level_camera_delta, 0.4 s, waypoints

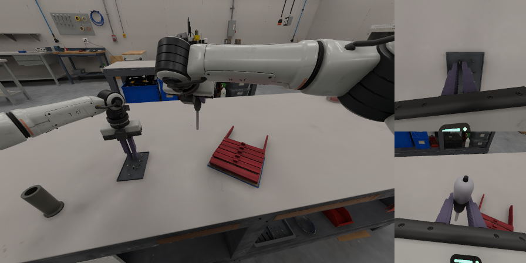R 3 181 466, 17 57 80, 98 0 -20, 29. L -284 424 414, 1 100 -1, 96 0 27, 10. Base. Camera 443, 0 57 82, 100 0 0

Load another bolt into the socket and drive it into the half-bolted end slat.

R500499500500500500490 L500504500500500500503 B500500500
